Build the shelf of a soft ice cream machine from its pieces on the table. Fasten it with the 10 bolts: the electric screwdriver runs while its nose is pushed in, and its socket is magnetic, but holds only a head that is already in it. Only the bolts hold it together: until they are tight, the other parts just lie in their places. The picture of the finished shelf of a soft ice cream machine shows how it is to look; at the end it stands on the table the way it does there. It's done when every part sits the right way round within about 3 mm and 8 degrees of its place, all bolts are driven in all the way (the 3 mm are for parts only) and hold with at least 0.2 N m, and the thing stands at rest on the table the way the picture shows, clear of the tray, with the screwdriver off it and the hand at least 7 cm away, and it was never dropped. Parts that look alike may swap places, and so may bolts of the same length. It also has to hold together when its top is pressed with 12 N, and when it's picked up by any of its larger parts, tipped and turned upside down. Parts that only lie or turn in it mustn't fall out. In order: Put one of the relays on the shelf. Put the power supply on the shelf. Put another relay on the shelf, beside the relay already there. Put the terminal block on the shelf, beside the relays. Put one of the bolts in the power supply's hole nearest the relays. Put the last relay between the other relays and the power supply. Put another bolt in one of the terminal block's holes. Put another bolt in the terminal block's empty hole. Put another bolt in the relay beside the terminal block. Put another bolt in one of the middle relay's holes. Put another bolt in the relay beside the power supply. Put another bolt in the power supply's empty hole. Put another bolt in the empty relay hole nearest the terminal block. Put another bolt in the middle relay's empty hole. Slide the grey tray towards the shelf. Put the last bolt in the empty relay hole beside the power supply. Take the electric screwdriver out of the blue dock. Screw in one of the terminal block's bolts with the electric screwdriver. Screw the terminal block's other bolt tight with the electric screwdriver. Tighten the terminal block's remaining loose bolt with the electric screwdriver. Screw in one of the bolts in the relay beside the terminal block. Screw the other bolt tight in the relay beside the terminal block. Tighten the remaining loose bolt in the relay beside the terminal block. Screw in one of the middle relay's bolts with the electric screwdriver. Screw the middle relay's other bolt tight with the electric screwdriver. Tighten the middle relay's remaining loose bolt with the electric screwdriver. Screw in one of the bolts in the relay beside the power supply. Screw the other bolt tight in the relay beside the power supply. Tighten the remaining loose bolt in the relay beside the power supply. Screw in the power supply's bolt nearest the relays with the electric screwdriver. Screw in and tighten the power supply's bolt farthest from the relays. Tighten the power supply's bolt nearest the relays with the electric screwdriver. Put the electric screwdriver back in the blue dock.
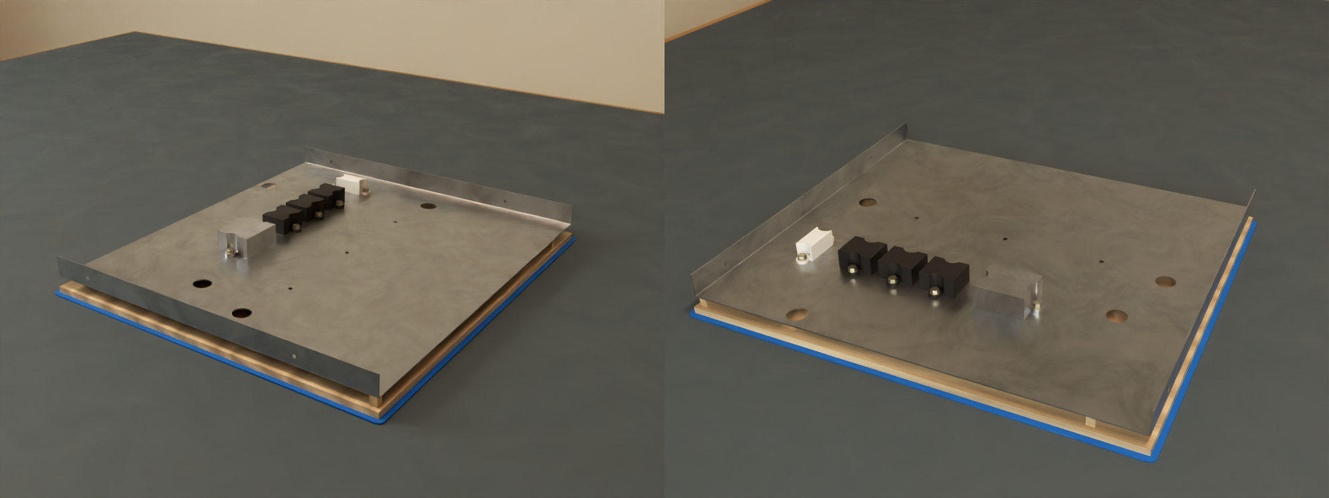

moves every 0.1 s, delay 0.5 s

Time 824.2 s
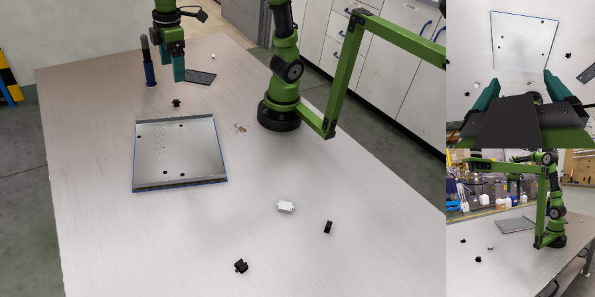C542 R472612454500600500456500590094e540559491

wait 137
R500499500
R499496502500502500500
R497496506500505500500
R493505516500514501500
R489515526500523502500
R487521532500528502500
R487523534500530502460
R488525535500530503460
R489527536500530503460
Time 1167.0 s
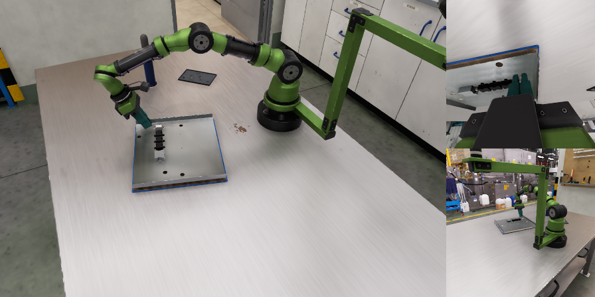C542 R441679480544590507485500599006e489604490

R500501500499500506500
hold
hold
hold
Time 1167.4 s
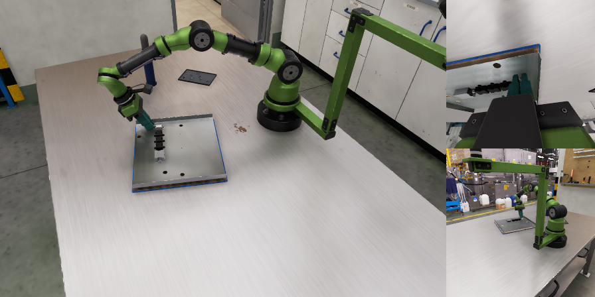C542 R443682480543590507485500599006e489602490

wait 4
R499501500
hold
R500500501
R501500501
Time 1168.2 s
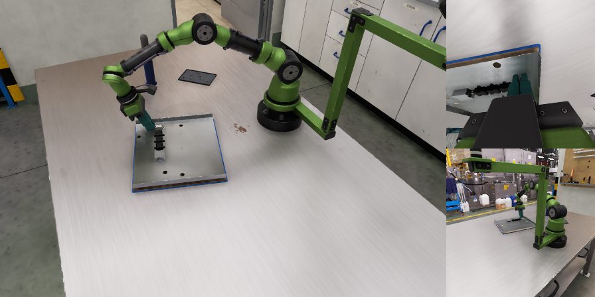C542 R443682480537593506485500599006e492598491

hold
hold
hold
hold
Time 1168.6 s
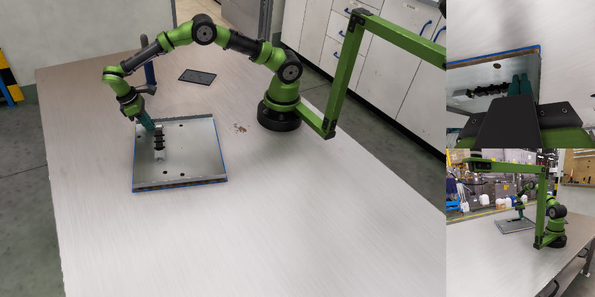C542 R443683480537593506485500599006e491598491

hold
hold
hold
hold
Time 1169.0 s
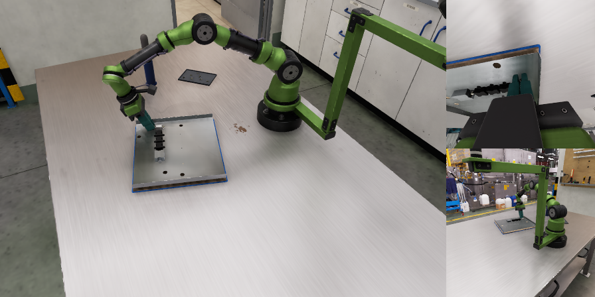C542 R443683481537593506485500599006e492598491

hold
hold
R500501500
hold
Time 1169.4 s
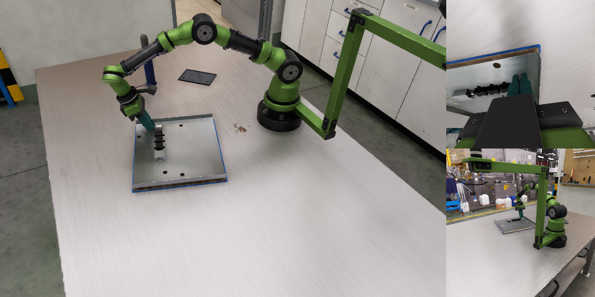C542 R443683481537593506485500599006e492598491

R501500499
hold
R501500500
R501500501
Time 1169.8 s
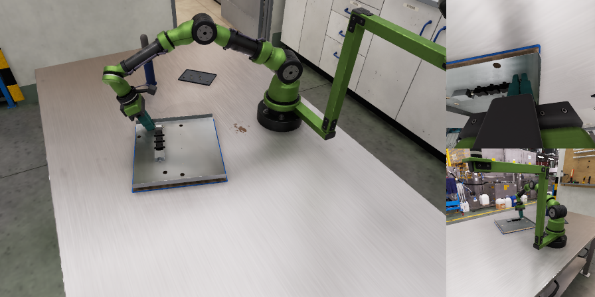C542 R443683481537593506485500599006e492598491

R501500502
hold
R500500502
hold
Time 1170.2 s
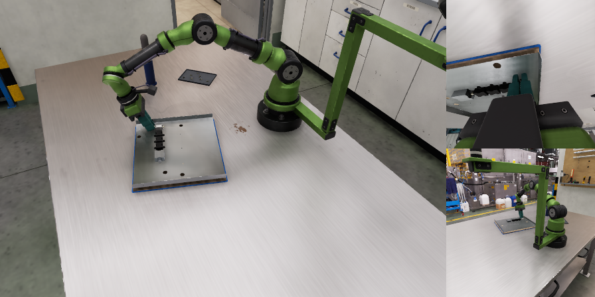C542 R443683480537593506485500599006e492598491

R500500501
hold
hold
hold
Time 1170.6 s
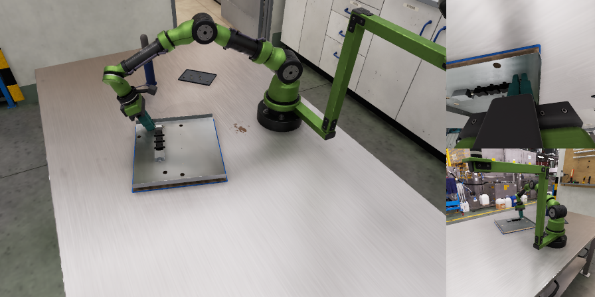C542 R443683480537593505485500599006e492597491

R501500500
hold
hold
hold
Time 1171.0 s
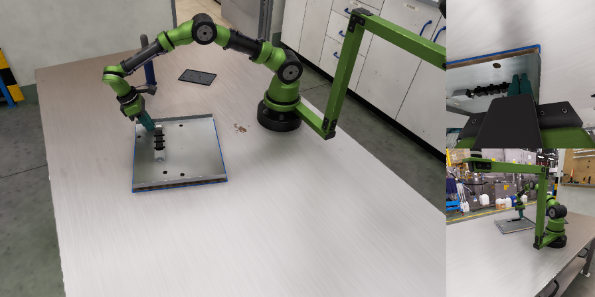C542 R443683481537593506485500599006e492598491

hold
hold
hold
hold
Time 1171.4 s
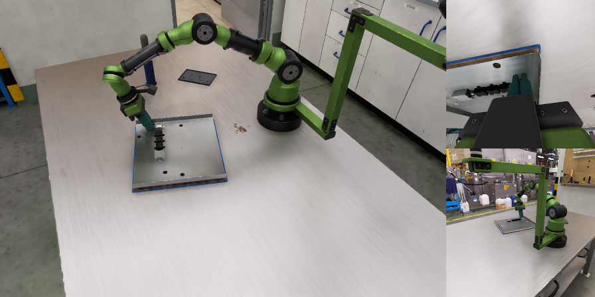C542 R443683481537593506485500599006e492598491

hold
hold
hold
hold
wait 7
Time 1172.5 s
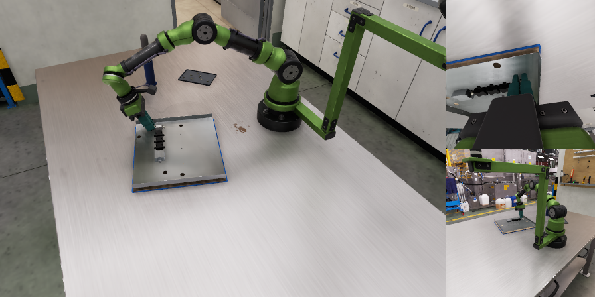C542 R443683481537593506485500599006e492598491

hold
hold
hold
hold
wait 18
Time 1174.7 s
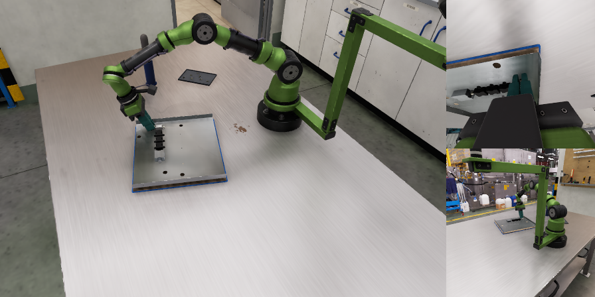C542 R443683481537593506485500599006e492598491

hold
hold
hold
hold
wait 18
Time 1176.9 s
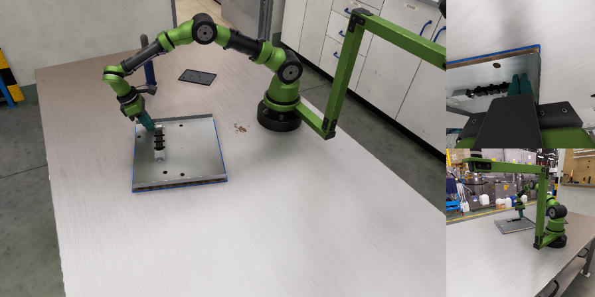C542 R443683481537593506485500599006e492598491

hold
hold
hold
hold
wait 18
